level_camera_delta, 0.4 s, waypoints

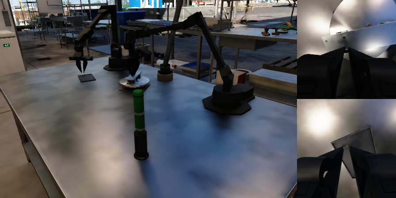R -461 399 1419, -6 100 -2, 100 6 6, 12. L -91 342 1131, 1 100 0, 52 -1 85, 8. Camera 438, -1 40 92, 100 3 0

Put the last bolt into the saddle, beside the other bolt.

R502500501503452499499 L500500500500500500492
